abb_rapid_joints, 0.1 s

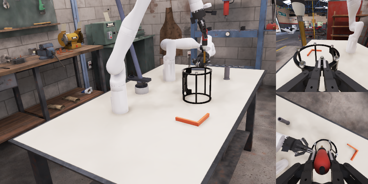R joints 24 27 -47 64 29 83 141, 437 61 402, 25 12 -96, 44 -90 0, 31. L joints -65 95 -82 131 24 20 77, 376 123 203, 7 -99 -13, -100 -7 0, 4. Camera 917 -1345 588, -54 77 -34, 83 55 -8
T_ROB_R: MoveAbsJ [23.7,26.9,-46.6,64.5,29.5,83.4,141.4], vmax, fine, tool0;
T_ROB_R: g_MoveTo 30.6;
T_ROB_L: MoveAbsJ [-65.2,95.3,-81.5,130.7,24.0,20.1,77.2], vmax, fine, tool0;
T_ROB_L: g_MoveTo 3.5;

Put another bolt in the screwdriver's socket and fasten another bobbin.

T_ROB_R: MoveAbsJ [26.8,26.4,-47.9,64.8,29.6,83.8,141.6], vmax, fine, tool0;
T_ROB_R: g_MoveTo 1.3;
T_ROB_L: MoveAbsJ [-65.0,94.8,-81.1,130.8,24.3,19.9,77.2], vmax, fine, tool0;
T_ROB_L: g_MoveTo 0.0;
